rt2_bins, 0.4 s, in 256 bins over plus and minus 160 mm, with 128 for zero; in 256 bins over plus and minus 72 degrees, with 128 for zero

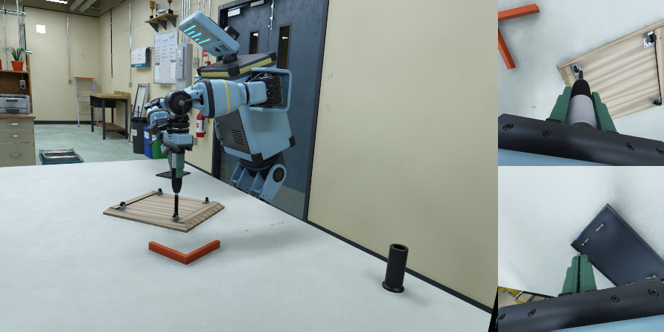R 337 -59 47, -6 42 -91, -13 -90 -41, 2. L 549 505 166, 0 1 -100, 0 -100 -1, 31. Base. Camera 966 1506 419, -55 -81 -20, -83 55 6

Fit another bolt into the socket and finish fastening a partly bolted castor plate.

0 150 158 134 151 104 164 255 128 128 128 128 128 128 254 128 128 128
